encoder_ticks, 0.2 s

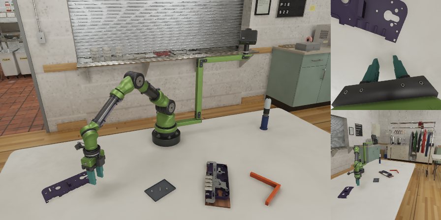R joints 54 43 -1 82 -17 64 -123, 295 -407 53, 1 -1 -100, -78 63 -1, 40. Camera 1160 -344 725, -88 26 -40, 29 96 -2
2659,2532,2042,2984,1857,2776,653,40

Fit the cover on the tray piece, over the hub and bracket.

2661,2589,1949,2884,1917,2836,654,40
